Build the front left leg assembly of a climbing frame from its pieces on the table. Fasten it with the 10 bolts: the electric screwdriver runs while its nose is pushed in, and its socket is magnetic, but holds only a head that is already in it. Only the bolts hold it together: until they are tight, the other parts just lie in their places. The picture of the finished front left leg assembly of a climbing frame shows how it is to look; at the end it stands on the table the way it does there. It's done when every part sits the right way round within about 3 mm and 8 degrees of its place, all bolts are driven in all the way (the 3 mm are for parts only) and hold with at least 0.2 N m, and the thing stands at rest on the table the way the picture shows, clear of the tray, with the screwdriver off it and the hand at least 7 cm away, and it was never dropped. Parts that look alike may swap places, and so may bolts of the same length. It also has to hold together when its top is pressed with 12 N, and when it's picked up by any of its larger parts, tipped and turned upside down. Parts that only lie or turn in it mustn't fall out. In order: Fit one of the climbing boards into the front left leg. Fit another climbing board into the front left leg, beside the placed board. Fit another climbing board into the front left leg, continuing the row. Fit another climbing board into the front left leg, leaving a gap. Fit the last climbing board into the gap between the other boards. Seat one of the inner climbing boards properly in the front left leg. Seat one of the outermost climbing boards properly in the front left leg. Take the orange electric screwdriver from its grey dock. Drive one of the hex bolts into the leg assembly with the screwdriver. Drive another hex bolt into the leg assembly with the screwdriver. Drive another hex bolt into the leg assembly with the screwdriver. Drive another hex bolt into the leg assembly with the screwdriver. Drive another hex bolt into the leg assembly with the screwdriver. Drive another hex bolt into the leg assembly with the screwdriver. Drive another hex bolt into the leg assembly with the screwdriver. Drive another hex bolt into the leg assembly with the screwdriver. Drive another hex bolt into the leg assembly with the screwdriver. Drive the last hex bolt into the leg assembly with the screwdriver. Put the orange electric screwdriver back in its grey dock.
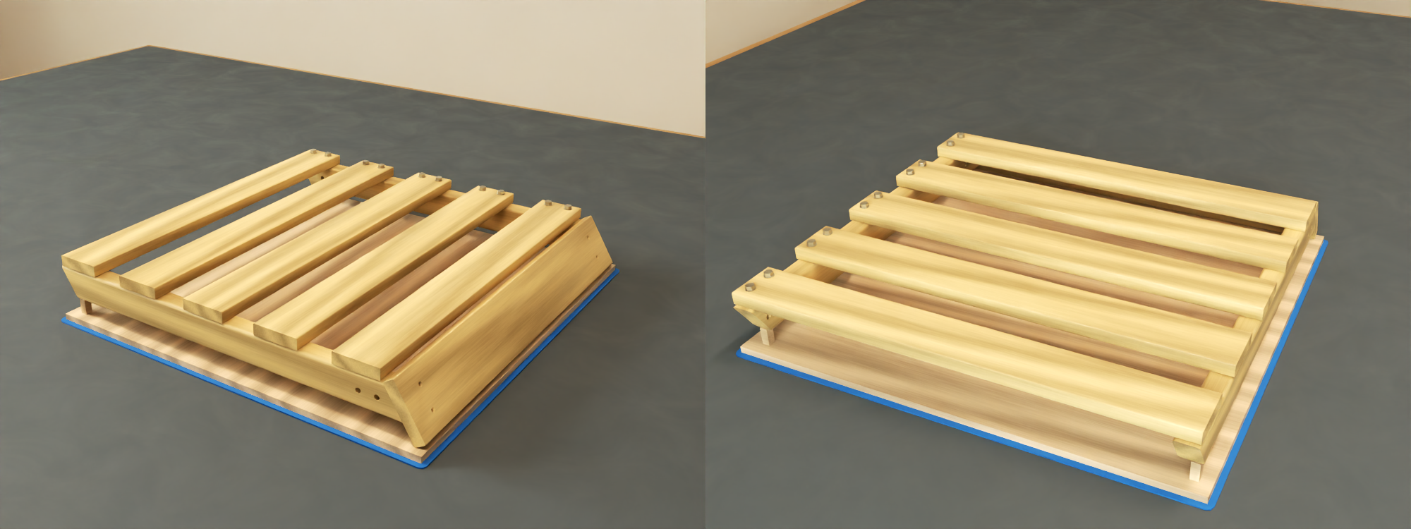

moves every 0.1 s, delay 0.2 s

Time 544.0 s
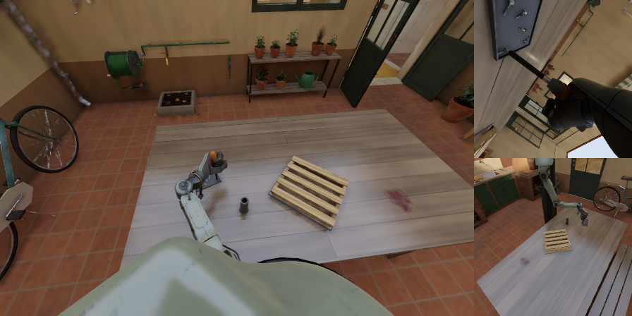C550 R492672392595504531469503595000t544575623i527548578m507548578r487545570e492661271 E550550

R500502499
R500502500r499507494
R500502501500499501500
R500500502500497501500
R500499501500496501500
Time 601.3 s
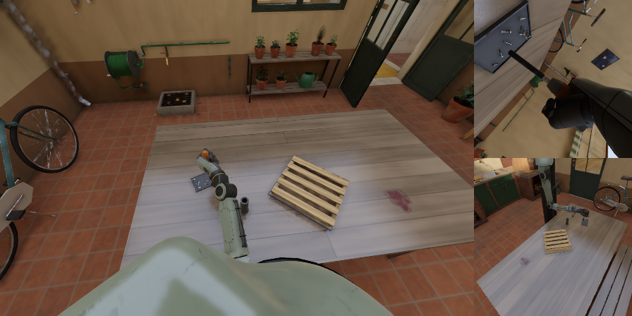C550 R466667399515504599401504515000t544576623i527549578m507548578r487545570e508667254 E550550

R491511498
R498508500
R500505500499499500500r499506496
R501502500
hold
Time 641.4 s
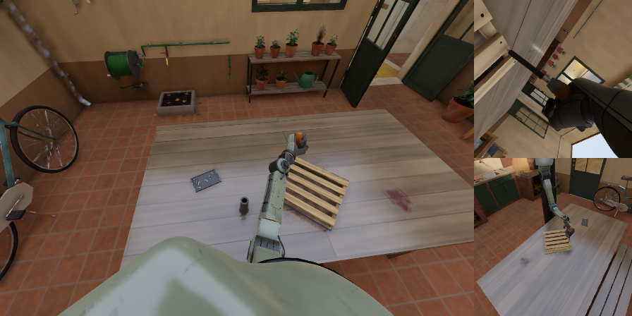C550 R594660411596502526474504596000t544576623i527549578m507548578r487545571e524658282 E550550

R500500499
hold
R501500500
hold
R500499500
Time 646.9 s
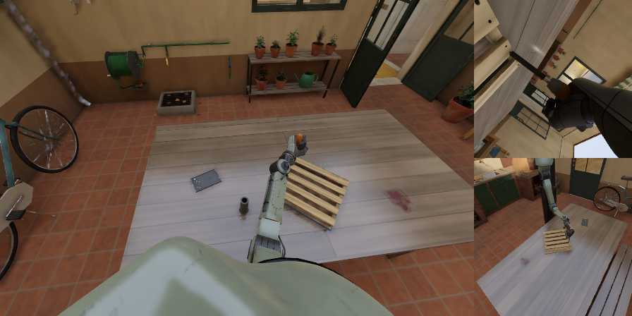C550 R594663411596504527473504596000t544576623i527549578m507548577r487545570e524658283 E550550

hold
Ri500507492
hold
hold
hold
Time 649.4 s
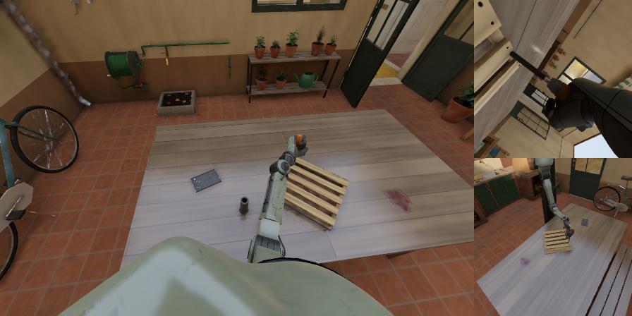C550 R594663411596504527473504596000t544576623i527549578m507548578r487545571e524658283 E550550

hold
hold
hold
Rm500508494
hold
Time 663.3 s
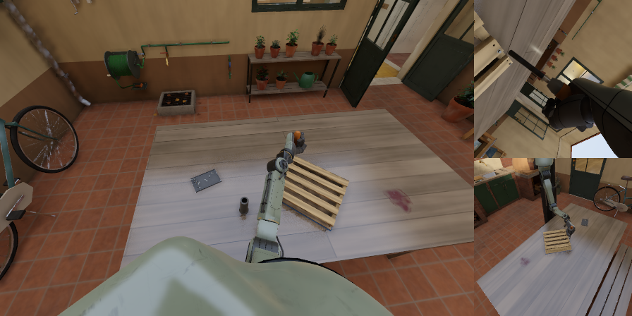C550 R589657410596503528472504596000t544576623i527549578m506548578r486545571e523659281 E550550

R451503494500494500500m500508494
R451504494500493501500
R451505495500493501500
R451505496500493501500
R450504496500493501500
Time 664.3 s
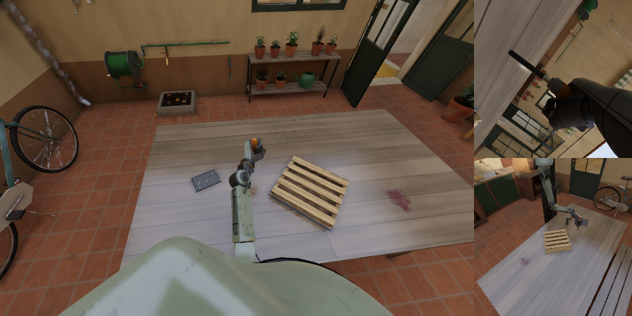C550 R532661406585503552448504585000t544576623i527549578m507548578r486545570e509665264 E550550

R449503493500493501500
R450504494500493501500
R450504495499493501500
R449504495499493501500m499508495
R450504496500493501500
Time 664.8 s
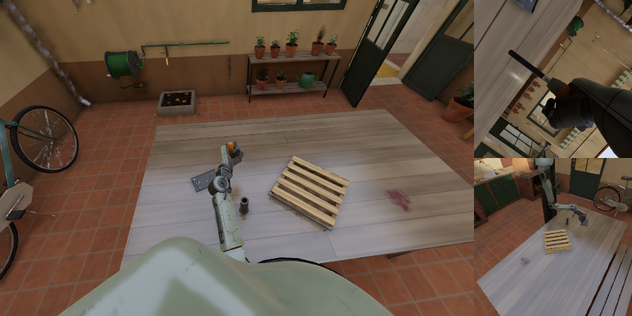C550 R507663403579503562438504578000t544576623i527549578m508548578r487545571e506666261 E550550

R451504496500493501500
R453505497500493501500
R456506498499493501500
R465507498499495501500m500508494
R476509498500497501500r500503496
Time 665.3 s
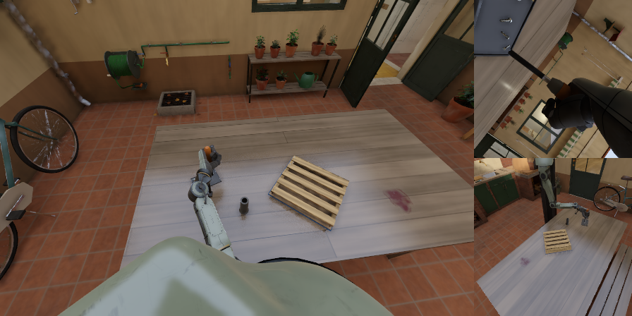C550 R479666401570504571429503570000t544576623i527549578m507548578r487545571e501665261 E550550

R488509498500498501500
R496507498
R500505499499499501500
R500503499
hold
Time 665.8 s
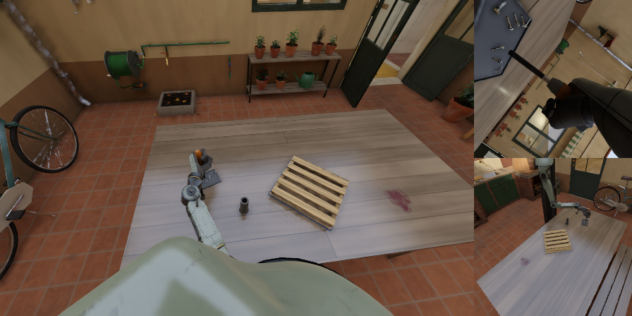C550 R470671400567504574425503567000t544576623i527549578m507548577r487545570e498665262 E550550

R500500500
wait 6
Rm500509495r499504497
hold
Ri500507493
hold
hold
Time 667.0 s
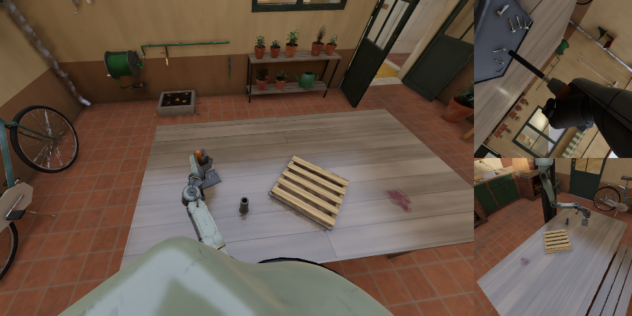C550 R470671400566504575425503566000t544576623i527549578m507548578r486545571e499665262 E550550

hold
hold
hold
hold
Ri501507492
Rm500508494
Rr500503496
hold
hold
hold
hold
hold
hold
Rr500503497
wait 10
R501500499
R501502499
R501503500i501507492
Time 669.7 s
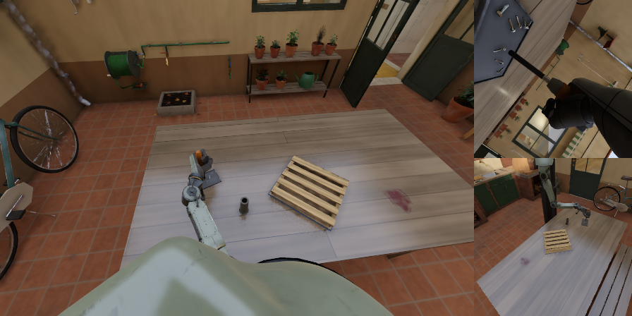C550 R470671400566504575425503566000t544576623i527549578m507548577r487545570e499665262 E550550

R501503500
R501503500
R501503500
R500502500
R500501499
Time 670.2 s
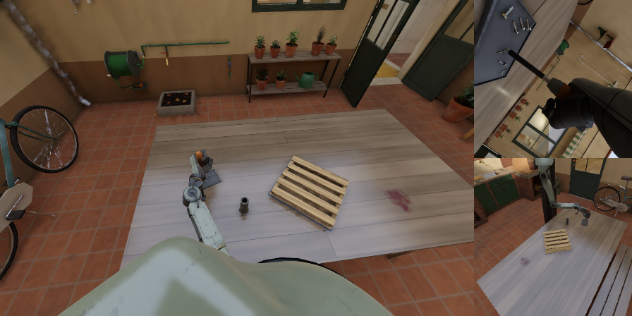C550 R470673400566504575425503566000t544576623i527549578m507548577r487545570e499665262 E550550

R502501499m500509495
R504500500499499500500
R506500501
R507500500500498501500
R509500500500497501500
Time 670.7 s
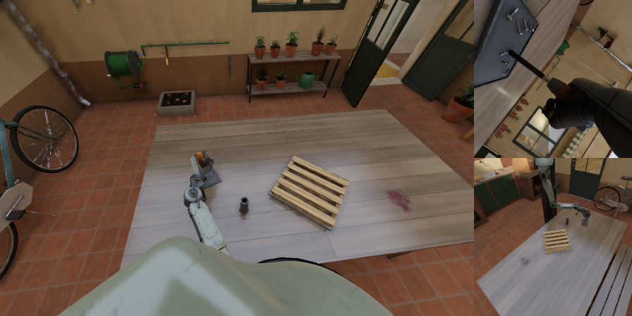C550 R471674400566504575425504566000t544576623i527549578m507548578r487545571e499665261 E550550

R511500501499497500500
R511500502500497500500
R511501502500497500500
R512501501500497500500
R512501501500497500500
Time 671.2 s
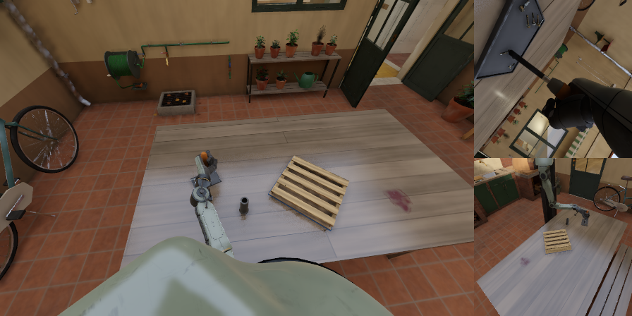C550 R476674401562504578422504562000t544576623i527549578m507548578r487545571e502666259 E550550

R511501502500497500500
R511500502500497499500
R511500501500497499500m500508494
R511500501
R509500500
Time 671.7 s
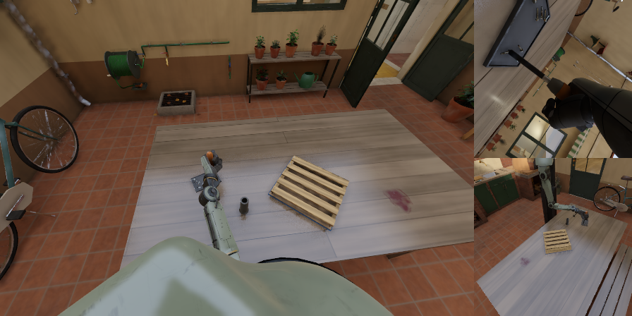C550 R482674402557506582418504557000t544576623i527549578m507548578r487545571e506667256 E550550

R507500500i501507493
R505500499501501499500
R504500498
R503501498500501499500
R502500499
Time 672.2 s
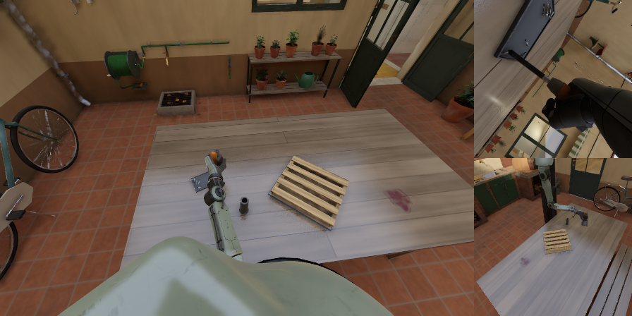C550 R486674402557505582418503557000t544576623i527549578m507548577r487545571e506667256 E550550

R501499500
R500497500
R500495500
R500494500500500500500
R499495499r500504498
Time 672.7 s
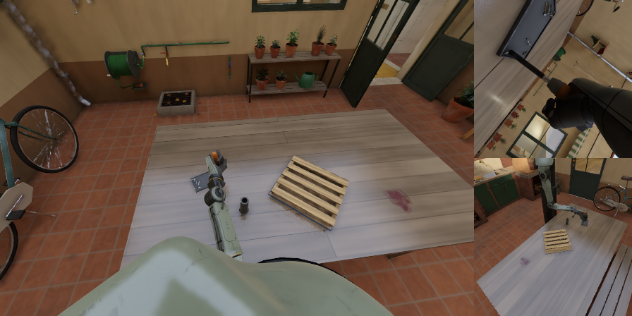C550 R487674401558505581419504558000t544576623i527549578m507548577r487545571e507667255 E550550

R499497500500500500500
hold
hold
Rr499503497
hold
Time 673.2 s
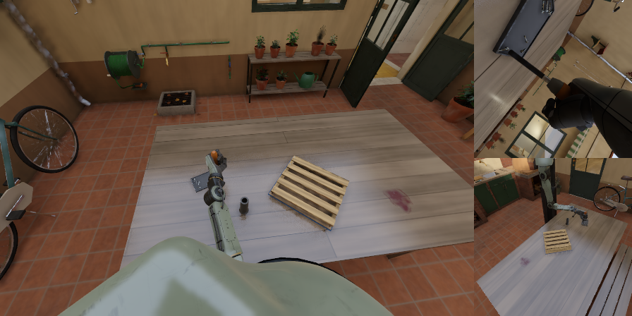C550 R487672402558504581419504558000t544576623i527549578m507548578r486545571e507667255 E550550

Rm499508495
hold
hold
R500500499i500507492
Rr500503496
hold
Rm500508494
hold
Ri501507492
hold
Rm501508495
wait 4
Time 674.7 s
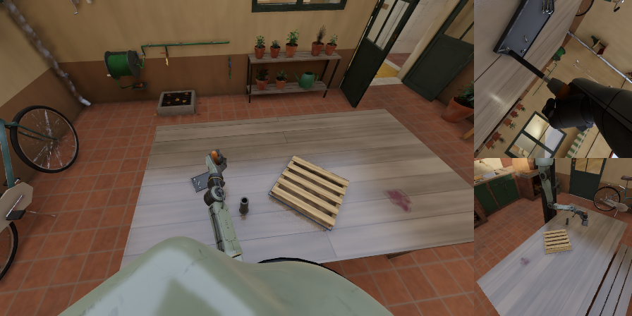C550 R487672401558504581419504558000t544576623i527549578m507548577r487545571e507667255 E550550

hold
hold
Rm499508495
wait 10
Rm500508494
hold
Rr500504497
Ri501507493
hold
hold
hold
hold
hold
Rm501508495
hold
R499499501499500500500
R497500504497498499500
R493500506495497497500m500508495
R490500509493495495500
R488501511492494494500m499508495
R487501511491494494500
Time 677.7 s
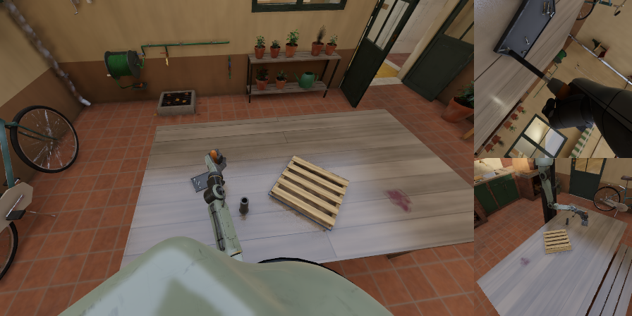C550 R485672403556506582418509556000t544576623i527549578m508548578r487545571e506667257 E550550

R484502513489492492500
R480505515487490490500
R478506517486489489500m500508494
R474510518483488487500
R470513518481486485500
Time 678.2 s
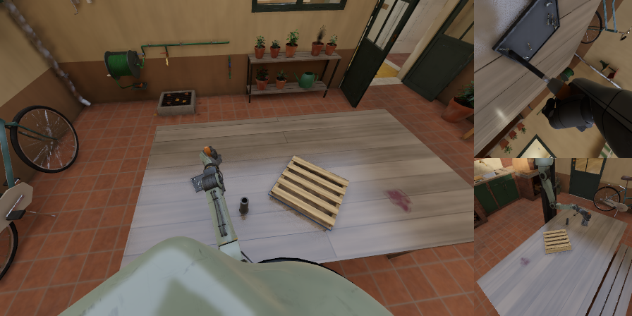C550 R476675410546513588414531541000t544576623i527549578m507548578r487545571e503664267 E550550

R469517516480485484500i501507492r499503496
R470520513479485484500
R472523509480486484500
R474523505481487486500
R480522502484490489500
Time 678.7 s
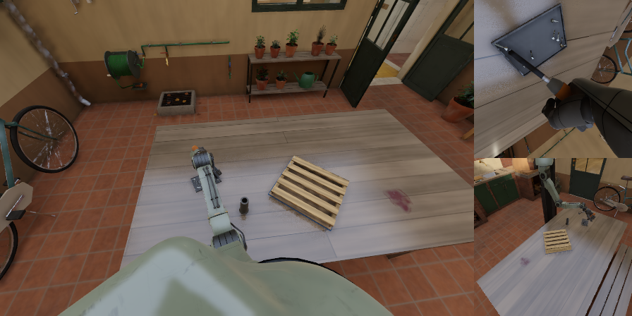C550 R458686419529534590425567499000t544576623i527549578m507548577r486545570e491651292 E550550

R486518501488492492500
R492513500492495496500
R497507500496498499500r500503497
R500503500
R500501500499500500500
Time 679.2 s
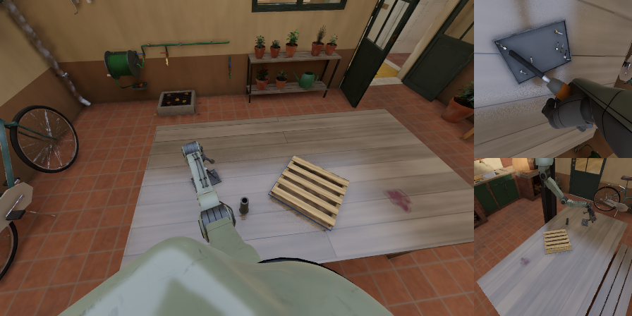C550 R449698420523548585440575474000t544576623i527549578m507548577r486545570e485642302 E550550

hold
hold
R500499499i500507493
hold
Rm500509495
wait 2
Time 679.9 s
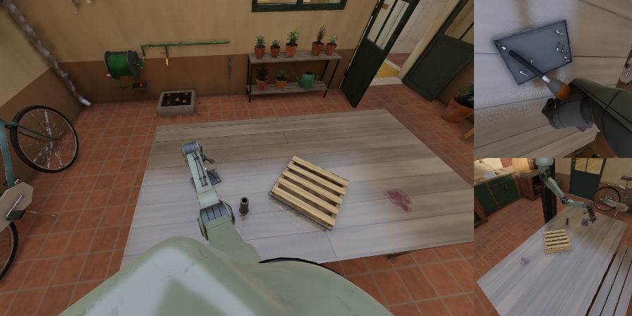C550 R449699420523548585440575473000t544576623i527549578m507548578r487545570e485642302 E550550

Rr500504498
hold
hold
Rr500503497
Ri501507492
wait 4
Rm500508494r500503496
hold
hold
hold
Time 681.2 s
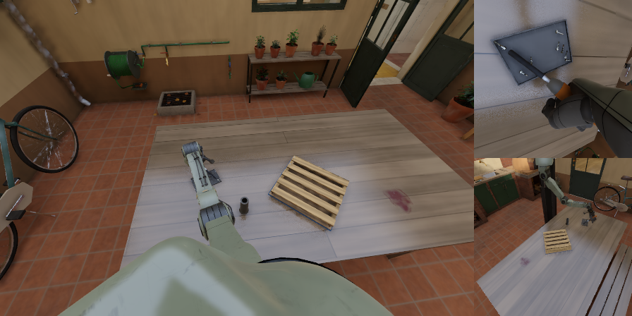C550 R449699420523548585440575473000t544576623i527549578m507548578r487545571e485642302 E550550

hold
Rr499503497
hold
hold
hold
hold
hold
hold
Rr500503497
Rm500508495
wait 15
Ri501507492
hold
R501499499r500503498
R502500498m499508495
R503500498
R504501498
R504502498r500503497
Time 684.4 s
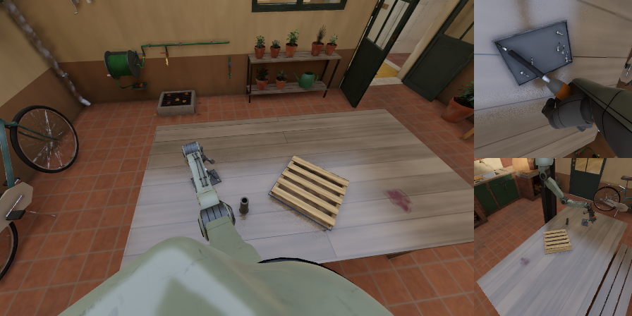C550 R450699420523548585440575473000t544576623i527549578m507548578r487545571e486642302 E550550

R503502498
R502502498
R501502498
R501501499m500508495
R502501498500500499500
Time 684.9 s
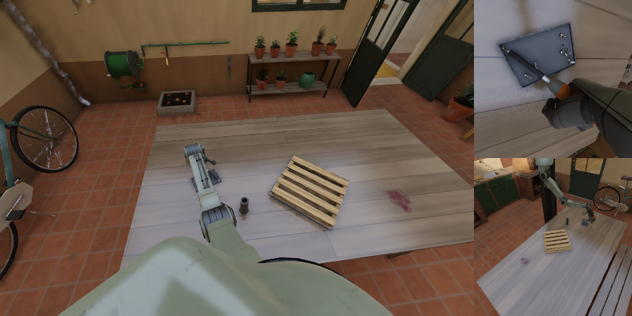C550 R451700419523548585440575473000t544576623i527549578m506548578r487545571e486643301 E550550

R503499498503502498500i501507493
R504496498507504496500
R506494498510507494500
R507494499512508493500
R506493498513508492500
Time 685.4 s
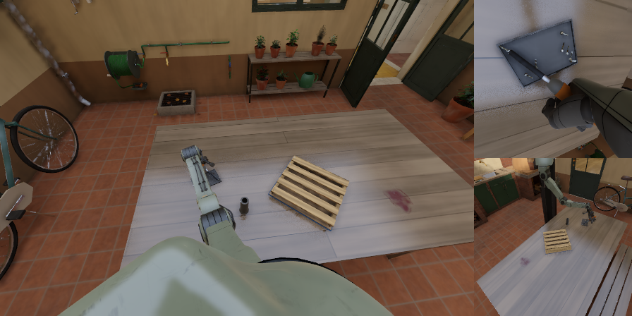C550 R453699419529541587442580482000t544576623i527549578m507548578r487545571e486645299 E550550

R506493497514508492500m501508495
R505493497514508492500
R505492496514508492500
R504492496514508492500
R503493495513508492500i501507492
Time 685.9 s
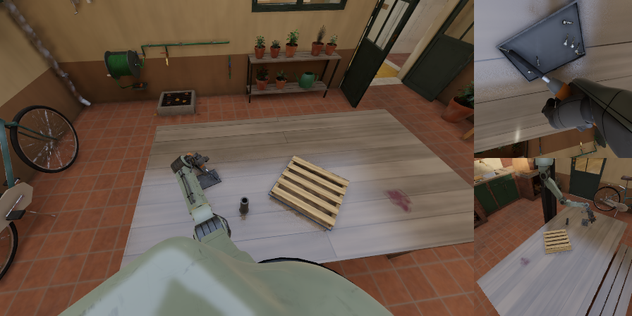C550 R456693419549510586455588515000t544576623i527549578m507548578r487545571e482648292 E550550

R503494496511506493500
R503495496508504495500
R503496497504502498500m499508494
R503497498
R503497499
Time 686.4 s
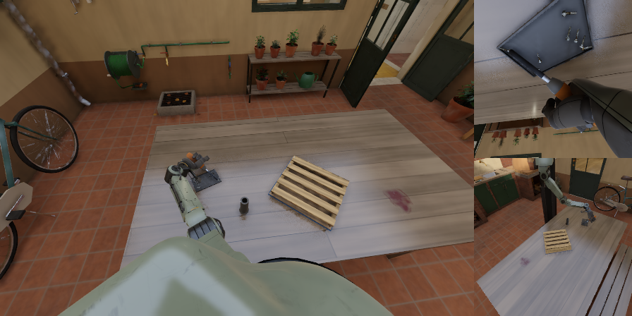C550 R458689417559490580466587535000t544576623i527549578m507548578r487545571e478647291 E550550

R502497499r499503497
R502497499m500508495
R502497500i500507492
R501497501
R500497501
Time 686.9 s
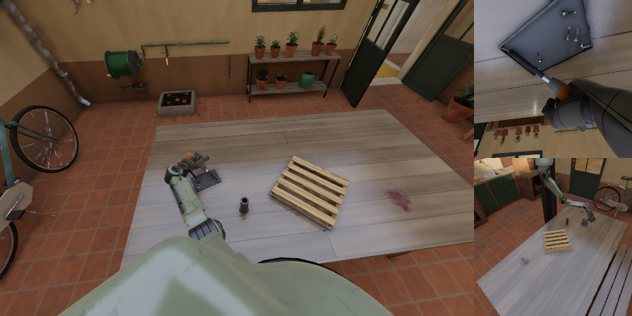C550 R459687417559490580466587536000t544576623i527549578m507548577r486545571e478648290 E550550

R497495502
R494492503
R494491503
R496492502
R498495501
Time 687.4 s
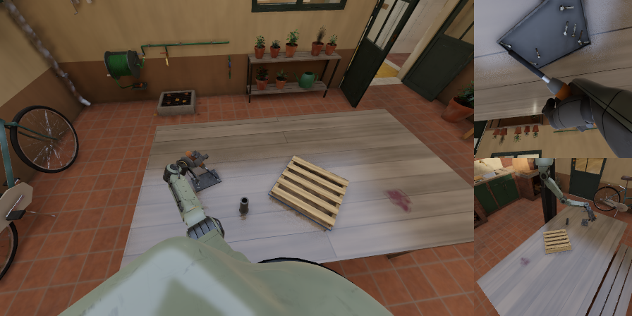C550 R457685418558490581466587535000t544576623i527549578m507548577r486545571e477647291 E550550

R499497501500500500500
hold
R500499500
hold
Ri501507493
Rr500502497
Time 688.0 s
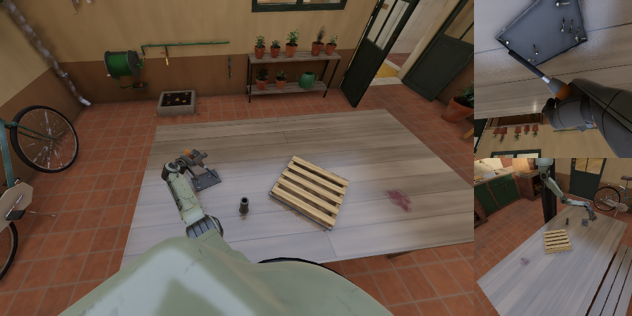C550 R456683419558489581467587535000t544576623i527549578m507548577r486545571e477646292 E550550

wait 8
Rr501503497
hold
hold
hold
Rr499503497
hold
hold
hold
hold
hold
hold
hold
Rr500503498
hold
hold
hold
hold
hold
hold
Rr499502497
hold
hold
hold
hold
hold
hold
hold
Rr500502497
hold
hold
R499501500497499501500
R498503501495497503500r500503497
R497506501490493505500
R495509500485490506500
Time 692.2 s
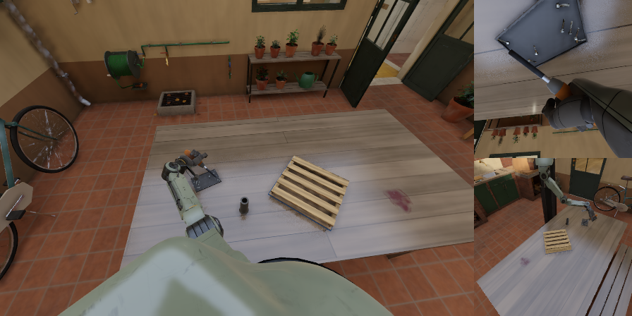C550 R455684419557493582465588532000t544576623i527549578m507548577r486545571e477646292 E550550

R493510500483488507500
R493511501482487508500
R492511501481487508500
R492511500480486508500
R492512498481486509500
